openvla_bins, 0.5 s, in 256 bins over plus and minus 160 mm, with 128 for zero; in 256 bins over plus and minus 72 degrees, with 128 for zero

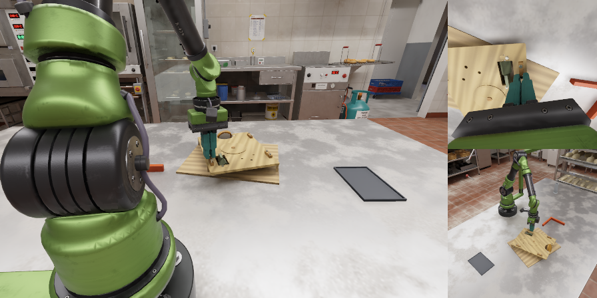R -41 10 577, 1 91 42, -93 16 -32, 6. Camera 314, -1 -90 -43

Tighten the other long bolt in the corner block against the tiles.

131 128 128 130 195 159 18
